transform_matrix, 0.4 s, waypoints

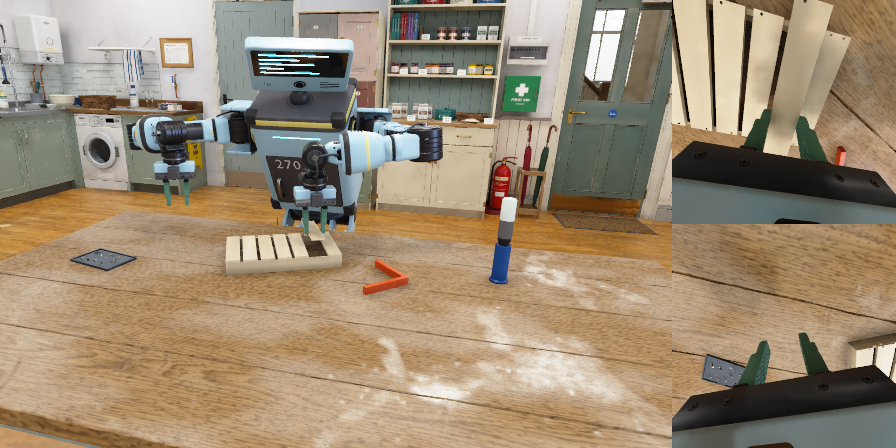R 452 -288 129, -1 0 -100, -43 90 0, 41. L 475 154 90, -1 0 -100, -44 90 0, 36. Base. Camera 1623 489 491, -93 -22 -31, -24 97 2
right matrix: -0.902 -0.433 -0.005 0.452 -0.433 0.902 -0.005 -0.288 0.007 -0.002 -1.000 0.129; gripper: 0.041
left matrix: -0.900 -0.436 -0.011 0.475 -0.436 0.900 0.000 0.154 0.010 0.005 -1.000 0.090; gripper: 0.036
base: 0.000 0.000 0.000

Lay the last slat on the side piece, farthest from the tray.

right matrix: -0.902 -0.432 -0.001 0.453 -0.432 0.902 -0.004 -0.288 0.003 -0.003 -1.000 0.131
left matrix: -0.900 -0.435 -0.005 0.477 -0.435 0.900 -0.001 0.154 0.005 0.001 -1.000 0.087; gripper: 0.001
